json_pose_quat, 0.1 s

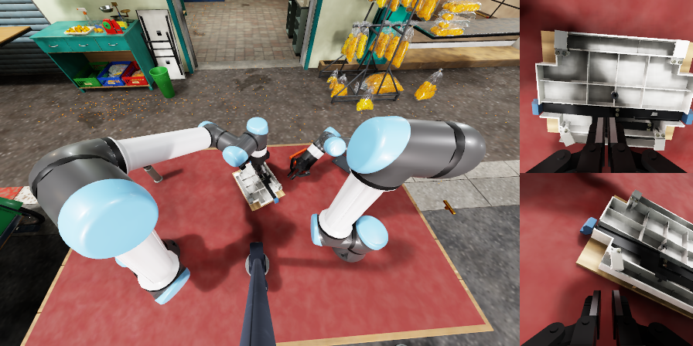R 405 -209 83, -34 64 -69, 68 68 29, 11. L 394 -26 153, -1 1 -100, 88 48 0, 3. Camera -89 -5 852, 56 -4 -83, -6 -100 0
{"right": {"position": [0.405, -0.209, 0.083], "rotation": [0.288, -0.300, -0.869, -0.268], "gripper": 0.011}, "left": {"position": [0.394, -0.026, 0.153], "rotation": [0.005, -0.510, -0.860, -0.001], "gripper": 0.003}}

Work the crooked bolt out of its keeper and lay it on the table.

{"right": {"position": [0.408, -0.216, 0.081], "rotation": [0.331, -0.353, -0.831, -0.274], "gripper": 0.008}, "left": {"position": [0.387, -0.070, 0.140], "rotation": [-0.002, -0.529, -0.849, 0.005], "gripper": 0.000}}
